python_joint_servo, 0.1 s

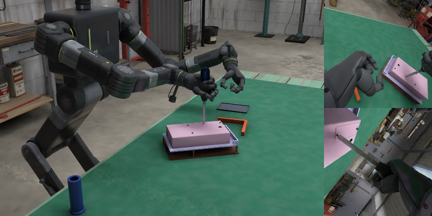R joints 71 2 -97 88 -12 -95 7, 560 24 221, 70 -70 -9, 70 71 -10, 0, tips 16 44 123, 24 52 125, 6 50 124, -10 37 75, -23 36 73. L joints 34 24 7 77 67 -88 18, 544 257 171, -18 -81 -56, -97 7 22, 8, tips 17 -30 107, 18 -63 108, 7 -44 74, -10 -40 66, -21 -39 59. Torso joints 311. Base. Camera 1081 -1256 719, -46 81 -37, 87 49 -1
right.servo_j([1.241, 0.030, -1.692, 1.532, -0.211, -1.666, 0.131])
right.gripper.move(0.000)
right.move_thumb(0.016, 0.044, 0.123)
right.move_index(0.024, 0.052, 0.125)
right.move_middle(0.006, 0.050, 0.124)
right.move_ring(-0.010, 0.037, 0.075)
right.move_little(-0.023, 0.036, 0.073)
left.servo_j([0.600, 0.418, 0.129, 1.345, 1.170, -1.543, 0.321])
left.gripper.move(0.008)
left.move_thumb(0.017, -0.030, 0.107)
left.move_index(0.018, -0.063, 0.108)
left.move_middle(0.007, -0.044, 0.074)
left.move_ring(-0.010, -0.040, 0.066)
left.move_little(-0.021, -0.039, 0.059)
torso.move(0.311)
base.move(0.000, 0.000, 0.000)

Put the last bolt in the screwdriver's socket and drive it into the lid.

right.servo_j([1.235, 0.030, -1.691, 1.544, -0.213, -1.678, 0.133])
right.move_thumb(0.017, 0.050, 0.121)
right.move_index(0.022, 0.046, 0.123)
right.move_middle(0.006, 0.048, 0.123)
right.move_ring(-0.010, 0.040, 0.065)
right.move_little(-0.021, 0.039, 0.059)
left.servo_j([0.600, 0.418, 0.129, 1.346, 1.170, -1.543, 0.321])
left.move_middle(0.006, -0.044, 0.074)
